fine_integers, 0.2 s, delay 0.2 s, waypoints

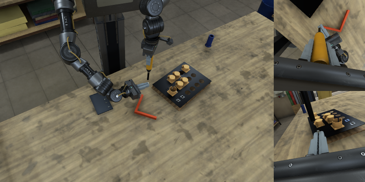R 553 60 103, -18 97 -14, 98 18 0, 2. L 548 64 297, 0 0 -100, 79 -62 0, 30. Base. Camera 1242 -256 1047, -56 21 -80, 31 95 3
55307,5957,10305,-11671,-14022,-10128,160,54760,6373,29685,-28228,-13732,9,3019,0,0,0

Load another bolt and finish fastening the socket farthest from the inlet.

55363,6116,10289,-10885,-13165,-10677,43,54740,6373,29785,-28261,-13736,80,0,0,-2,2
